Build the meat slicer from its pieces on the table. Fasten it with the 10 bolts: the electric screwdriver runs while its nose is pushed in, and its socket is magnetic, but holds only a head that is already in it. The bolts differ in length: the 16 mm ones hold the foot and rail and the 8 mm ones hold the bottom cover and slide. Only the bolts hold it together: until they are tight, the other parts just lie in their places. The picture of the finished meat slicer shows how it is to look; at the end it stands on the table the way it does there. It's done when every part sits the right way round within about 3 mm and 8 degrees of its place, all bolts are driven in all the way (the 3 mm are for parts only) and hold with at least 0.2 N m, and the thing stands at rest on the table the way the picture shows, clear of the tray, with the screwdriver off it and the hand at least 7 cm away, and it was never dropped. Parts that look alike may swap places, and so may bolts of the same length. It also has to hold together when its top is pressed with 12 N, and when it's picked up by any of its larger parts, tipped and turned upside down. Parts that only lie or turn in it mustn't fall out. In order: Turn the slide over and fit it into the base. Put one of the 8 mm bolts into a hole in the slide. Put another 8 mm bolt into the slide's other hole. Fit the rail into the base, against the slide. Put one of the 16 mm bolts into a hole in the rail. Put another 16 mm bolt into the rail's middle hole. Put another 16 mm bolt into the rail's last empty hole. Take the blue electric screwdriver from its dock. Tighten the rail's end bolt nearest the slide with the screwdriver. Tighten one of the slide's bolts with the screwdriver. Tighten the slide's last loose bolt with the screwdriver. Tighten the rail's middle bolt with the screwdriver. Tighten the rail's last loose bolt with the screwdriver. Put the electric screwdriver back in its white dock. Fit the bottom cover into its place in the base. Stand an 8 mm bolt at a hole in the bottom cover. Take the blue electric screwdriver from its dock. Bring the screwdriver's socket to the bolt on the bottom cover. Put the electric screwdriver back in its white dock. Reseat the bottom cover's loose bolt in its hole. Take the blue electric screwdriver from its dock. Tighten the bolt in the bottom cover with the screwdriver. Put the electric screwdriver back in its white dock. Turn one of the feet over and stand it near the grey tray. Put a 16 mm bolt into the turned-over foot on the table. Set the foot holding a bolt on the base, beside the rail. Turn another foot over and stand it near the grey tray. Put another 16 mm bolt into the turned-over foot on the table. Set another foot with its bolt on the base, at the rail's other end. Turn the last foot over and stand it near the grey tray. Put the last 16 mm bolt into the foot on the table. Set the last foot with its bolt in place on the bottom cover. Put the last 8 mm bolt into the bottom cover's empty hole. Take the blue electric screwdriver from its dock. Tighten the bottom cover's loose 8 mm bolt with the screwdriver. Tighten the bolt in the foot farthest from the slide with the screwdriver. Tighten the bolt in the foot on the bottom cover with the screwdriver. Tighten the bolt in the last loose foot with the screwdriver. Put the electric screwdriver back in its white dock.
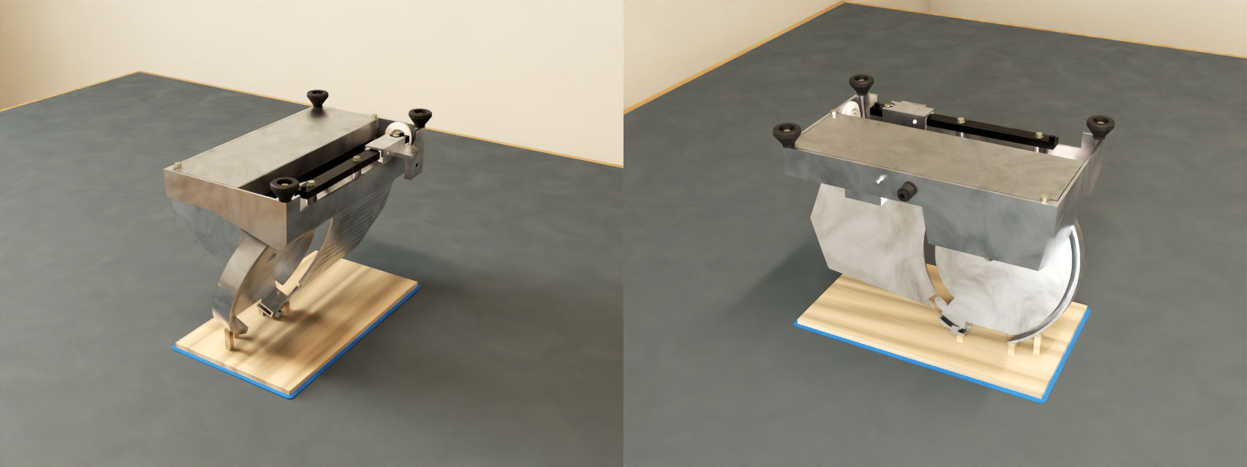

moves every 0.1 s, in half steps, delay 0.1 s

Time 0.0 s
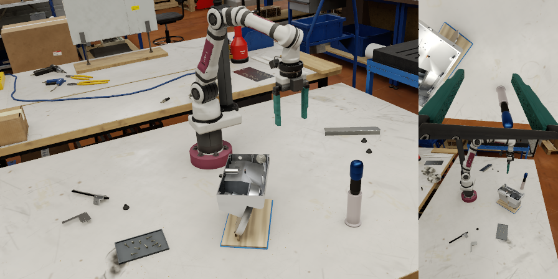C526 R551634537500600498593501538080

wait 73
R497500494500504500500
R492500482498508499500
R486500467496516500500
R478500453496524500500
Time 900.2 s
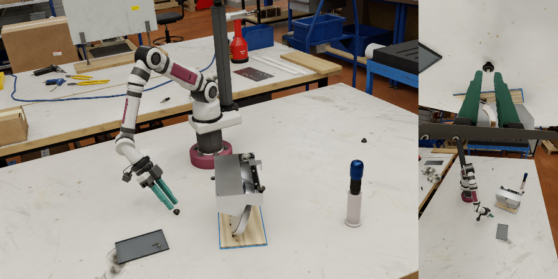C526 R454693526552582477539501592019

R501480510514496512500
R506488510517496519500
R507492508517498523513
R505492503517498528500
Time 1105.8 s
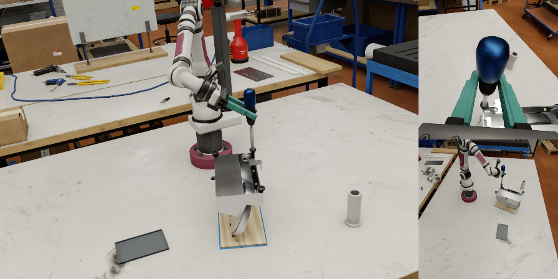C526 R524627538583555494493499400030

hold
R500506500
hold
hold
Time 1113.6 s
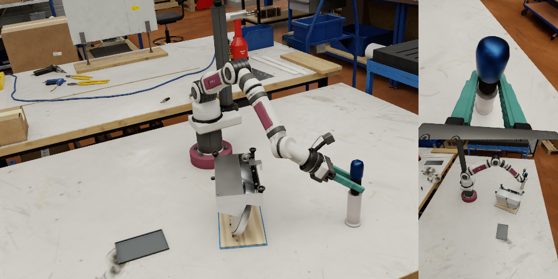C526 R593672498583555494493499400030

hold
hold
hold
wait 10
R496498500
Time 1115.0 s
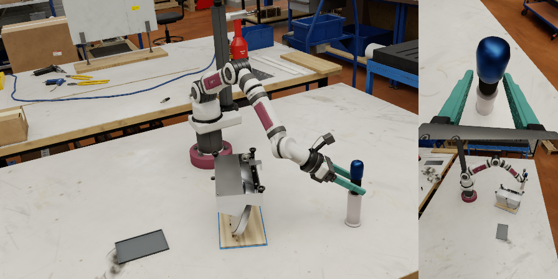C526 R593672499583555494493499400050

R490494501
R483488502
R476484503
R469478503
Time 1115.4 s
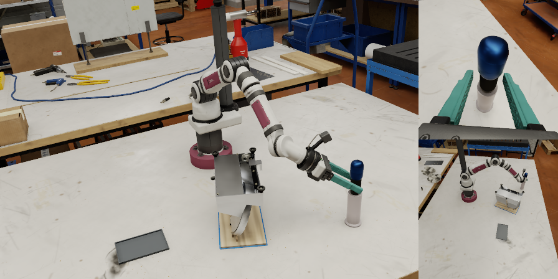C526 R589670499583555494493499400050

R463472505
R459464505
R458458502
R467450498
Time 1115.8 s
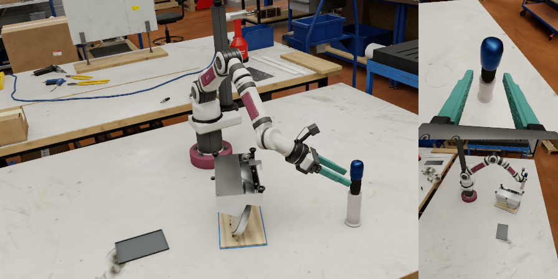C526 R581662500583555493493499400050

R479448493
R491450491
R501458489
R506468489
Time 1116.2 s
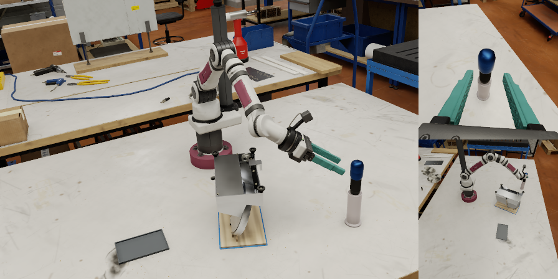C526 R578652498583556494493499400050

R506482494
R504492497
hold
hold
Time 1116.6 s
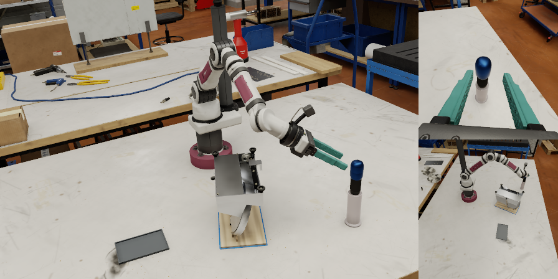C526 R579649497583556494493499400050

hold
hold
hold
hold
